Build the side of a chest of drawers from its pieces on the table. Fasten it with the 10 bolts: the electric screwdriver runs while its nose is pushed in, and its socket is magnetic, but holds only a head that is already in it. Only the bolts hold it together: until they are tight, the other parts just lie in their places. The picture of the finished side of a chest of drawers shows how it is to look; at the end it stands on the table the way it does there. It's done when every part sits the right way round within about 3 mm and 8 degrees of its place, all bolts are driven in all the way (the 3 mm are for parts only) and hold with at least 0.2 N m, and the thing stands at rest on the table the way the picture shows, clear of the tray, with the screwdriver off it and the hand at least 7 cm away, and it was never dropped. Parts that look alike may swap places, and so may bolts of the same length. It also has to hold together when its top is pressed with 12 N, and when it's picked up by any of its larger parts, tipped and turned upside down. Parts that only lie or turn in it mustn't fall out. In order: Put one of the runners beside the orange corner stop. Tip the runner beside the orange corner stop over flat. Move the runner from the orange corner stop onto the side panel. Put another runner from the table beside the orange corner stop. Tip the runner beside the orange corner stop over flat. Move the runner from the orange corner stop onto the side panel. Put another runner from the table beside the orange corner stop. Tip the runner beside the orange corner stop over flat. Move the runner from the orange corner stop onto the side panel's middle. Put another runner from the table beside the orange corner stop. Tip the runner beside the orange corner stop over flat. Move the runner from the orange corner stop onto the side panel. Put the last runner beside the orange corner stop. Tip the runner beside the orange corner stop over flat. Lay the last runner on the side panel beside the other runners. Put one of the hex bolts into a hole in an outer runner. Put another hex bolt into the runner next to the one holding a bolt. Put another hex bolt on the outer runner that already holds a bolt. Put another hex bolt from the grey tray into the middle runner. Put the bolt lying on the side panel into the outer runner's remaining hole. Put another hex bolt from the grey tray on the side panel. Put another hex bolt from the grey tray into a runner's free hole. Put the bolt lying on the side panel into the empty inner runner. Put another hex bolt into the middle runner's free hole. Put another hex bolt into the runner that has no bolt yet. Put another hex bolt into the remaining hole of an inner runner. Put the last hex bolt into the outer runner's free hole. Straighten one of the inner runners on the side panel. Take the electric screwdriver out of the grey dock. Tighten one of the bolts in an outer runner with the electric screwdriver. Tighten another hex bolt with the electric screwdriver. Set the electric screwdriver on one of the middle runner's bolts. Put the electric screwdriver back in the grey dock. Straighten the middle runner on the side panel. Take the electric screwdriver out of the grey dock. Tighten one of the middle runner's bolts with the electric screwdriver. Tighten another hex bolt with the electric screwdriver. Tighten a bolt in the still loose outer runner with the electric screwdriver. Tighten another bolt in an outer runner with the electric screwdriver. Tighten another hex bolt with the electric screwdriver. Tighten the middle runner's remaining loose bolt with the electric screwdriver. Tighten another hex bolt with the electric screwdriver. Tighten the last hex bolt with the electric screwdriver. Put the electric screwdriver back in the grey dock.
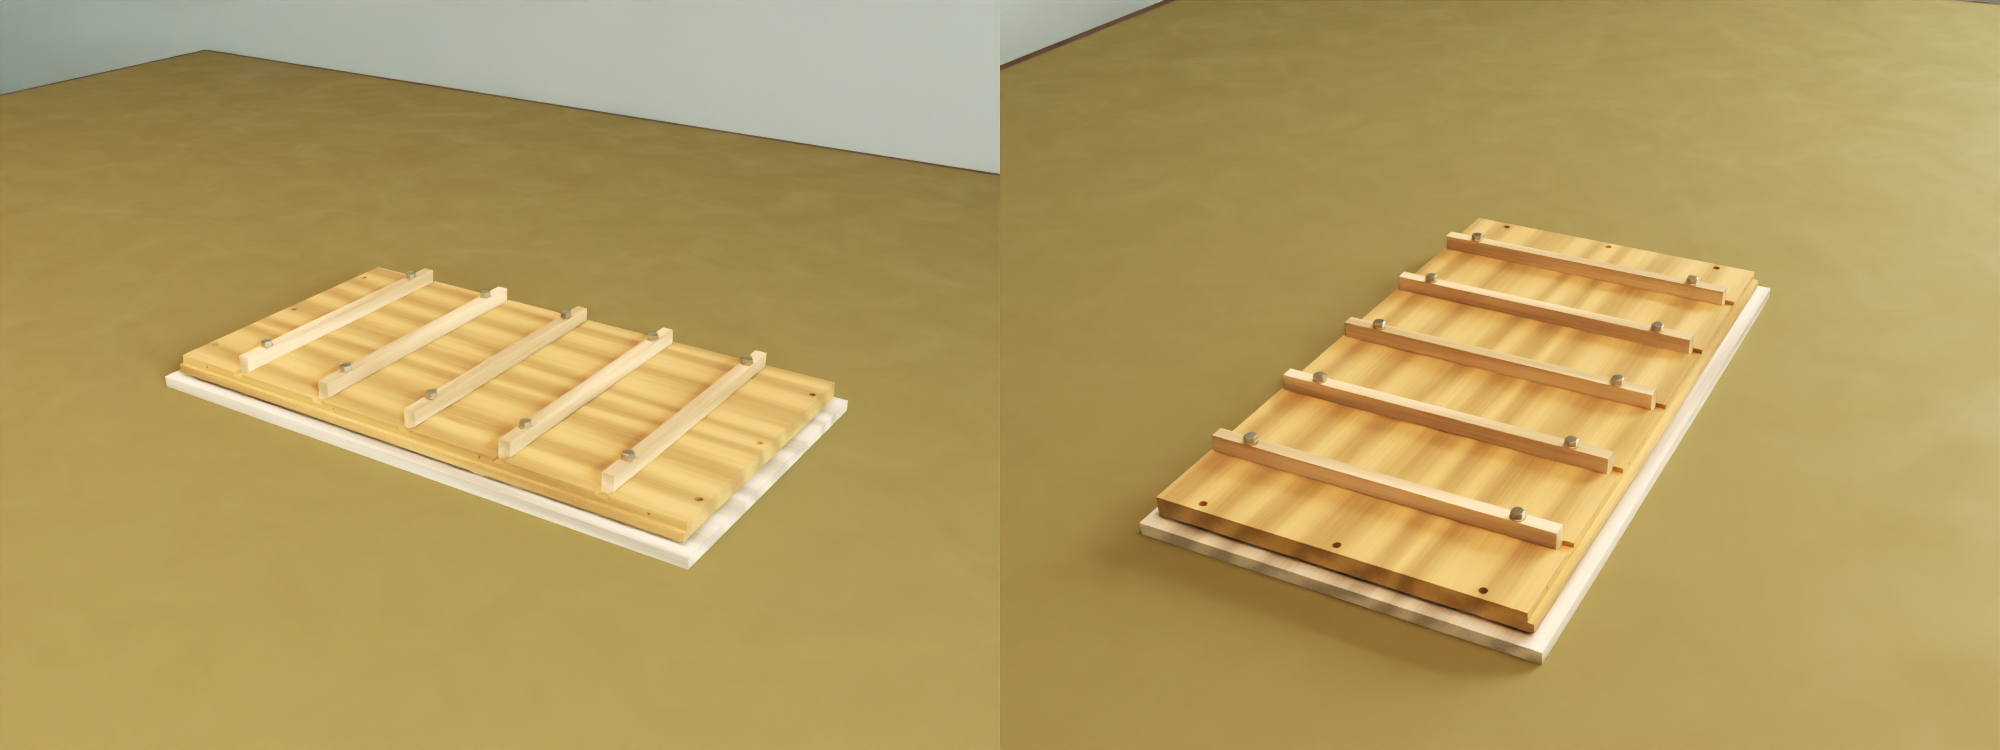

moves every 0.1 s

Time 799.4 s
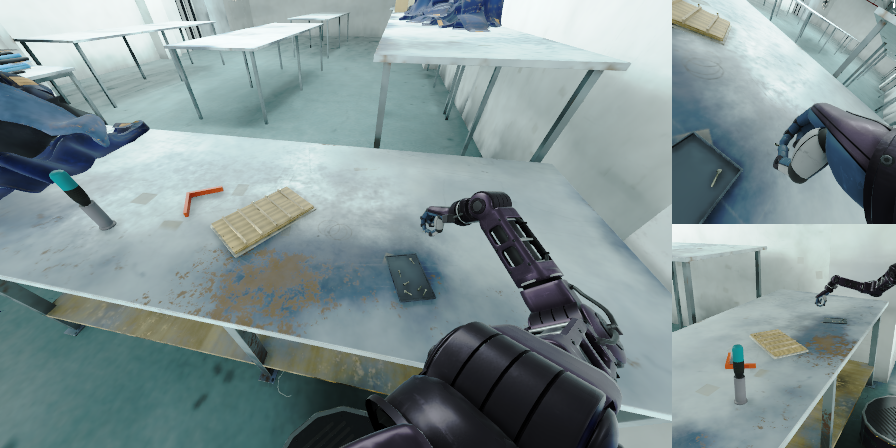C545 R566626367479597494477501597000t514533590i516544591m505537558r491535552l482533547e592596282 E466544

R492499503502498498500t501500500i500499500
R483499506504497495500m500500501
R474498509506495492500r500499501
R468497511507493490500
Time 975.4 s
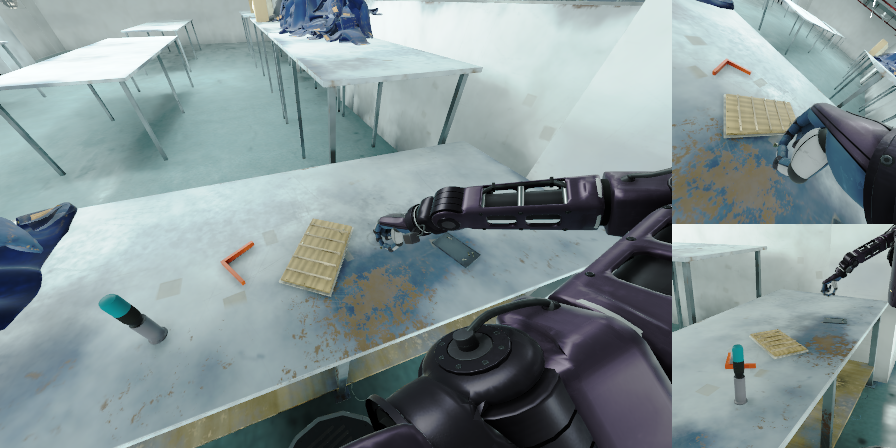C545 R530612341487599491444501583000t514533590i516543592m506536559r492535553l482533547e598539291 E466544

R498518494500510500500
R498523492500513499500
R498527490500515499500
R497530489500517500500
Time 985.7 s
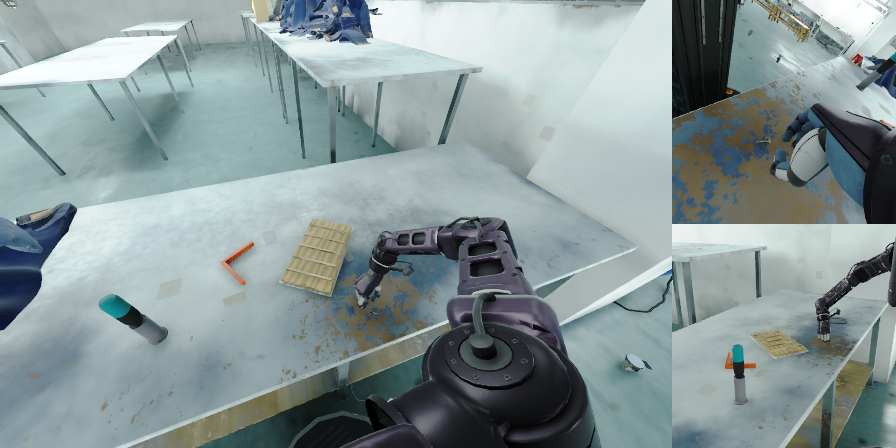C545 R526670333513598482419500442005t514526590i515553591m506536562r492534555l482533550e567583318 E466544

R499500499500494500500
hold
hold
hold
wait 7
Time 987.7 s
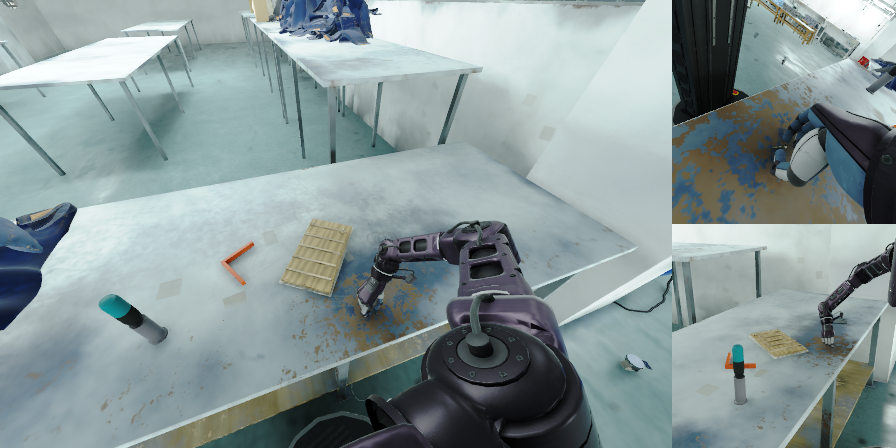C545 R528674328514597482420501440005t514526590i515553591m506536562r492534555l482533550e568585317 E466544

R500505498
R499503499
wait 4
Rt500499501
hold
hold
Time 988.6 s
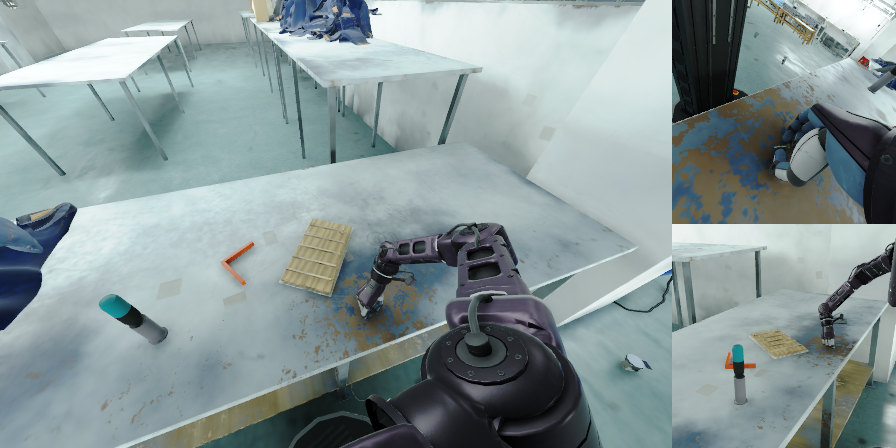C545 R528675327514597482420500440005t515526590i515553591m506536562r492534555l482533550e568585317 E466544

Rt500504500i501495500
hold
Ri500495500
Rt500502500i500495500
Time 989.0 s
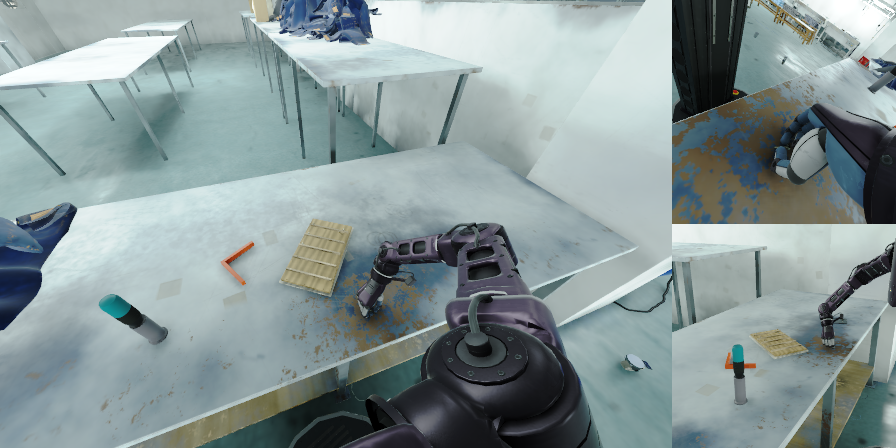C545 R528675327514597482420500440000t515530590i516547591m506536562r492534555l482533550e568585317 E466544

Rt499502500
R500501500t500503501i501496500
Rt500503501
Rt500503500i500500501
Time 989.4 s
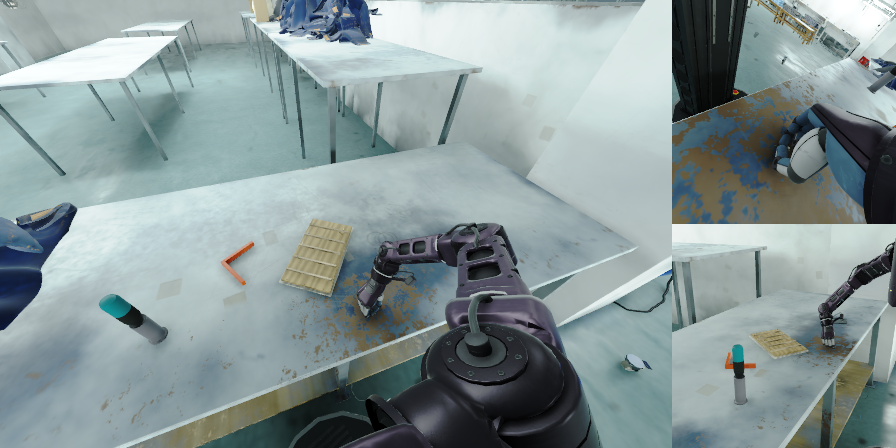C545 R528675328514597482420500440000t515532590i516544592m506536562r492534555l482533550e568586317 E466544

Rt500500499i500499499
R499500499t500501499i500498498m500500498r500500498l501500498
R499500499i500497498
R500500499i500498499m500500497r500500497l500500498
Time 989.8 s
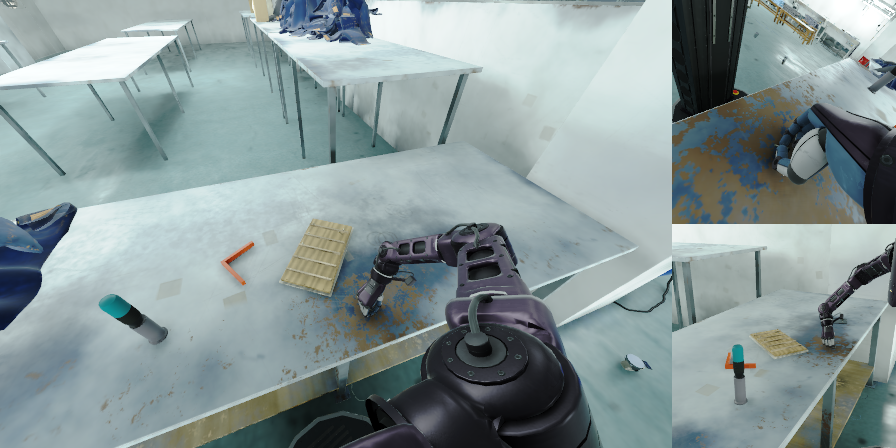C545 R528675328514597482420500440000t515532590i516543591m506536561r492534554l482533548e568586317 E466544

R500501499i500498500l500500498
Rm500500498r500501498
hold
hold
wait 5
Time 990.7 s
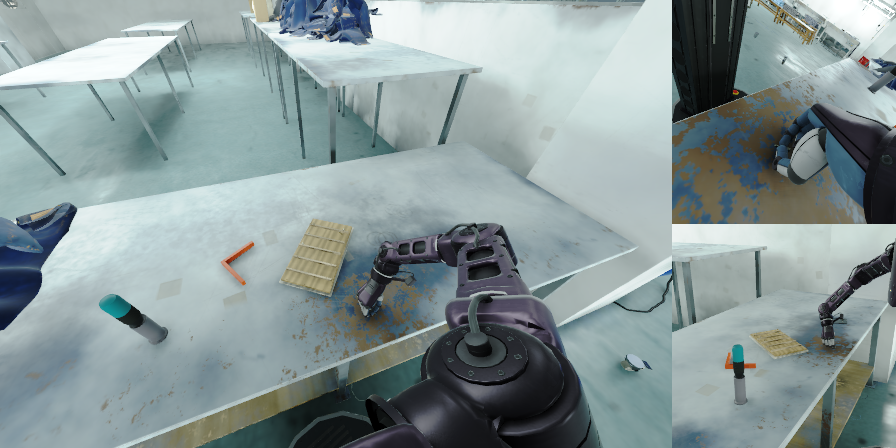C545 R528675328514597482420500440000t515532590i516543591m506536558r492534551l482533546e568586317 E466544

Re504507494
R500500500
R500498500i500499500
R500495500
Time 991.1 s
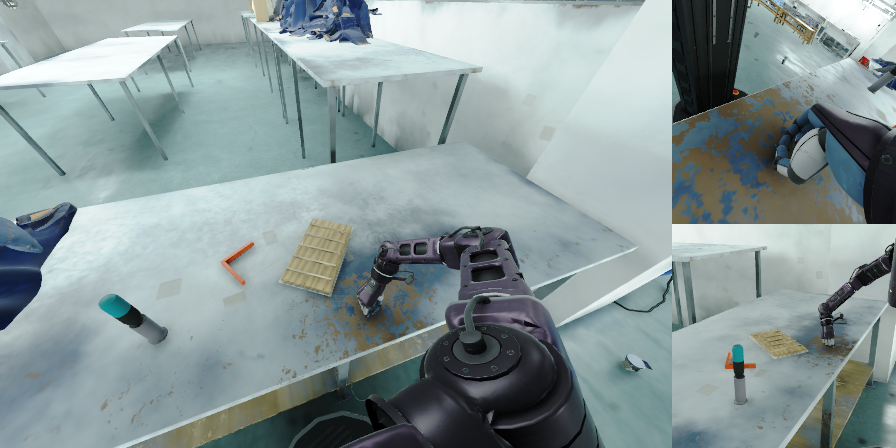C545 R528675328514597482420501440000t515532590i516543592m506536558r492534551l482533546e569587315 E466544

R500490499
R500485499
R500480499
R500477498r500500501
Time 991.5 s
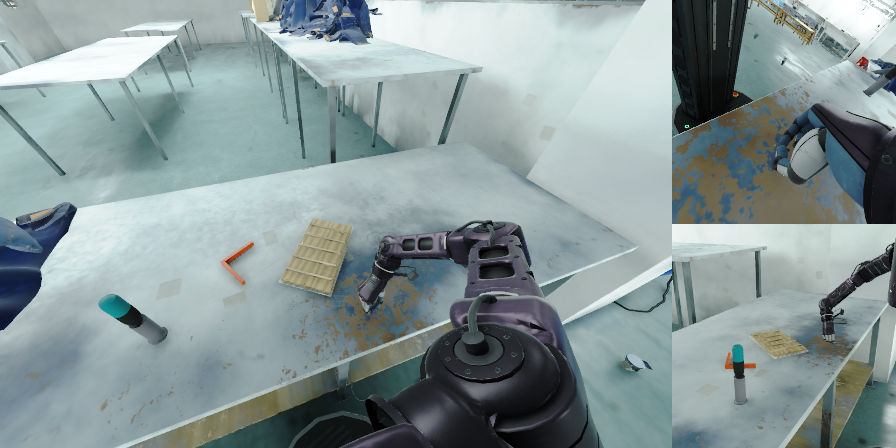C545 R529668328514597482420501440000t515532590i516543592m506536558r492534551l482533546e572583315 E466544

R500476498m499500501l500500501
R499477499
R499480499
R499484499
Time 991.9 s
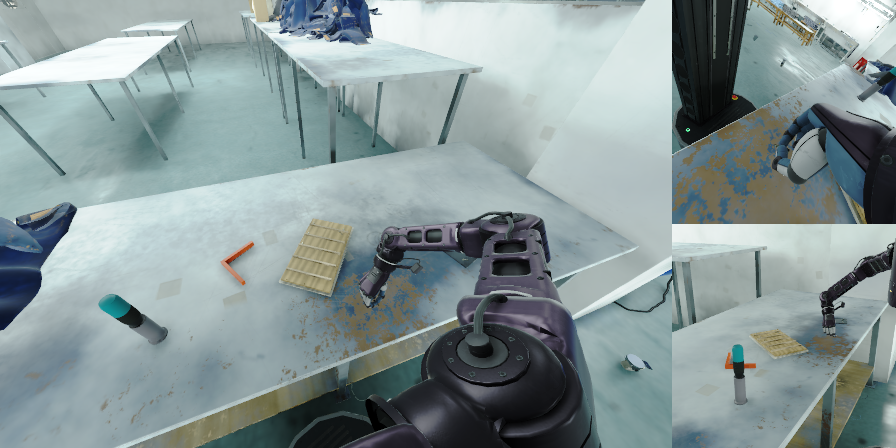C545 R529659327514598483420501440000t515532590i516543592m505536559r492534552l482533547e576577314 E466544

R499491499
hold
hold
hold
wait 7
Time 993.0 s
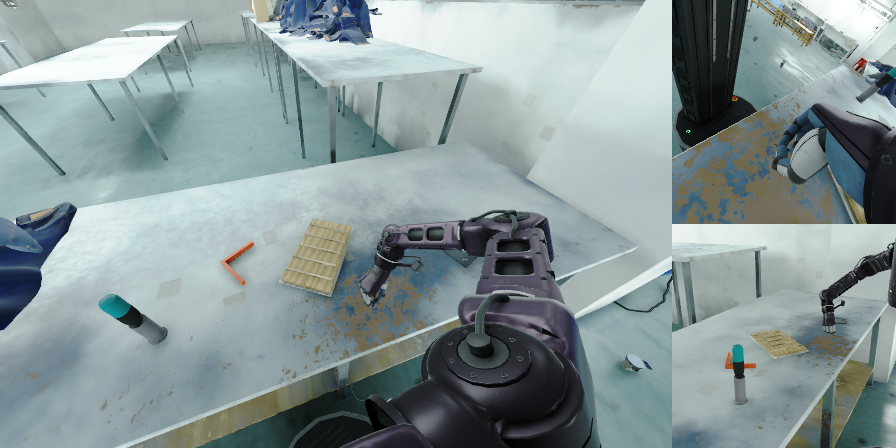C545 R528658327514597482420500440000t515532590i516543592m505536559r492534552l482533547e577576314 E466544

Rt500501500
hold
hold
hold
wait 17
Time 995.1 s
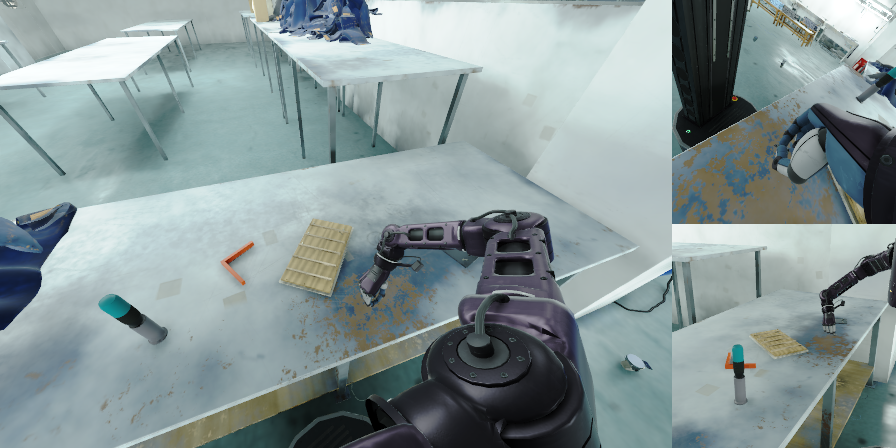C545 R528658327514597482420500440000t515532590i516543592m505536559r492534552l482533547e577576314 E466544

B500499501
B497492505
B493480511
B490467518
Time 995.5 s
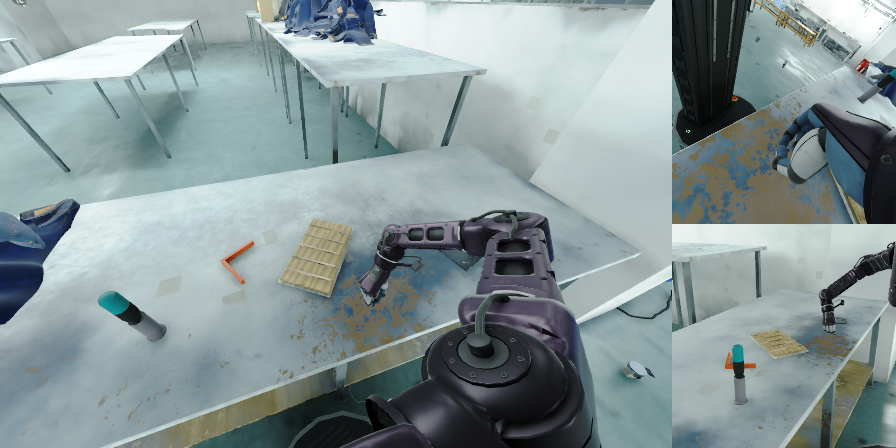C545 R530657328514597482420501440000t515532590i516543592m505536559r492534552l482533547e578576314 E466544

B487458524
B485453527
B485453527
B487456525
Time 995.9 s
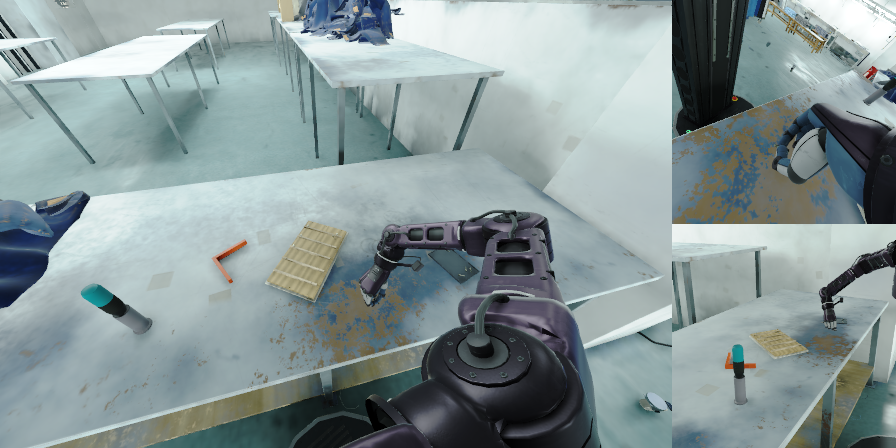C545 R528658327513597482420500440000t515532590i516543592m505536559r492534552l482533547e575576313 E466544

B489464520
B492475514
B496488507
B497493505
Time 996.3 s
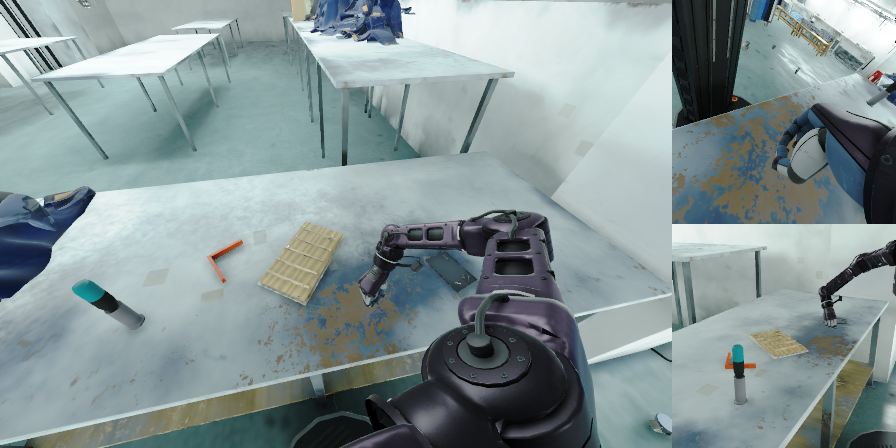C545 R527658327513597482420500440000t515532590i516543592m505536559r492534552l482533547e575576314 E466544

B492485509
B486472515
B481460521
B478454525
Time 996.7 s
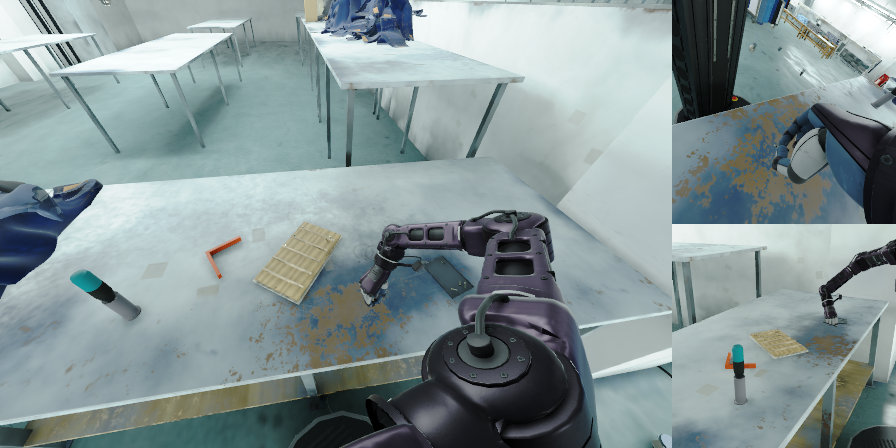C545 R529658327514597482420500440000t515532590i516543592m505536559r492534552l482533547e576576313 E466544

B478453526
B479456524
B482463521
B487474515
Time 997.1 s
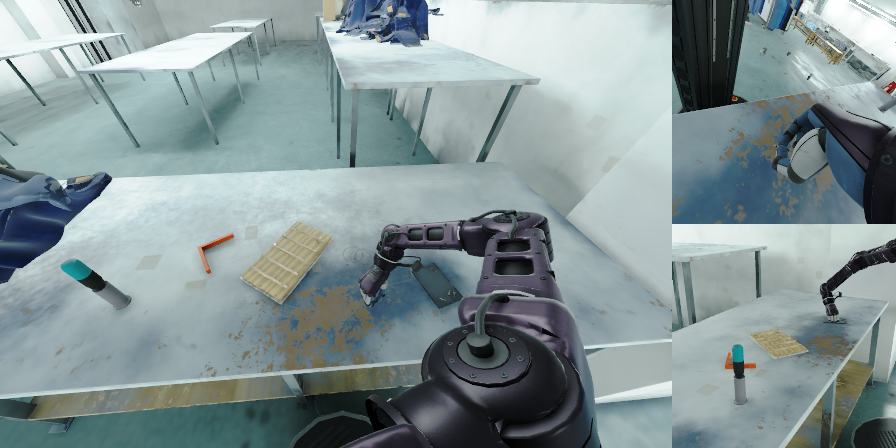C545 R528658327513597482420500440000t515532590i516543592m505536559r492534552l482533547e576576314 E466544

B494487507
hold
hold
hold
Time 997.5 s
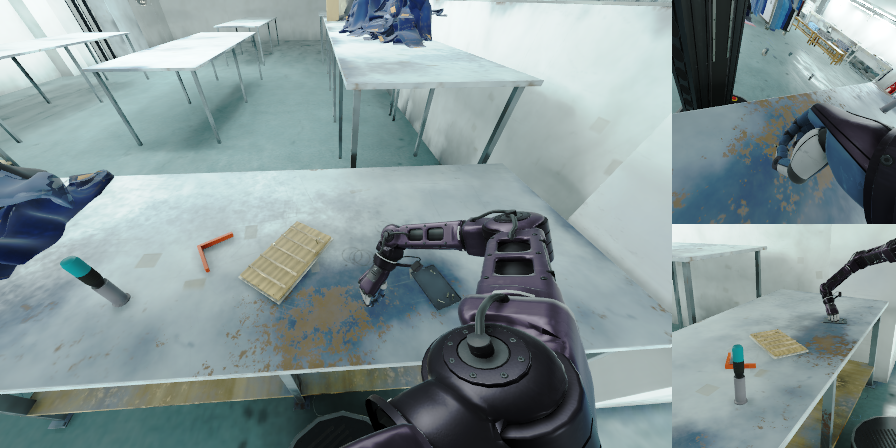C545 R528658327514597482420501440000t515532590i516543592m505536559r492534552l482533547e577576314 E466544

hold
hold
hold
hold
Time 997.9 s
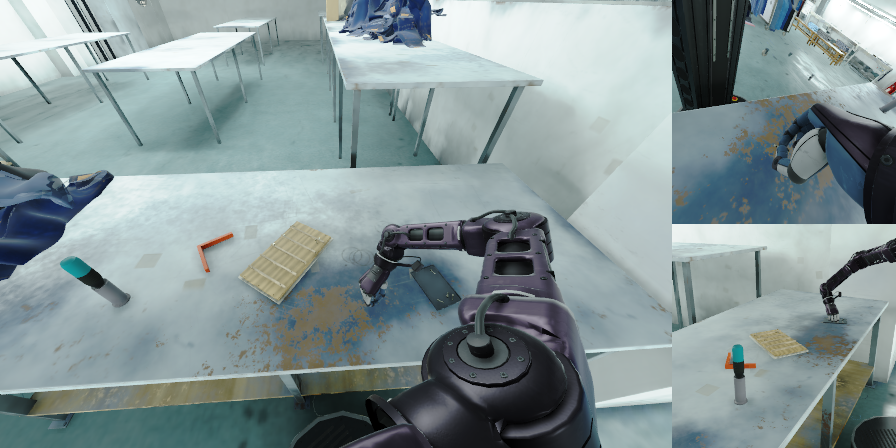C545 R528658327514597482420500440000t515532590i516543592m505536559r492534552l482533547e577576314 E466544

hold
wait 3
R499499499
hold
Re504504499
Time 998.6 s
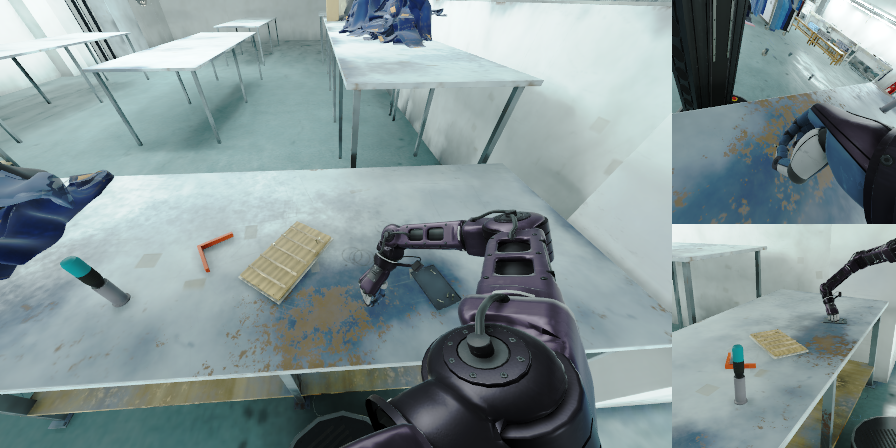C545 R528657327514597482420500440000t515532590i516543592m505536559r492534552l482533547e577576314 E466544

hold
Re507509497
R500498500e507510497
Re508511497
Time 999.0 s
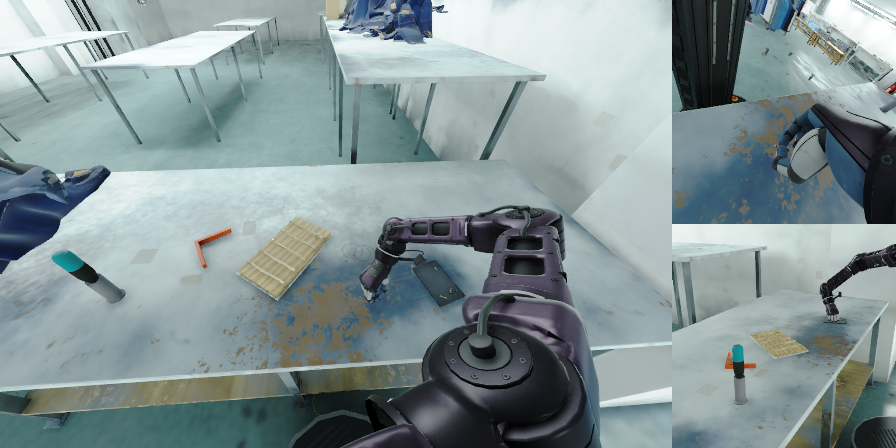C545 R528650327514598482420501440000t515532590i516543592m505536559r492534552l482533547e579572313 E466544

Re506510498
R499500499i500498499
Re503508498
R499501499
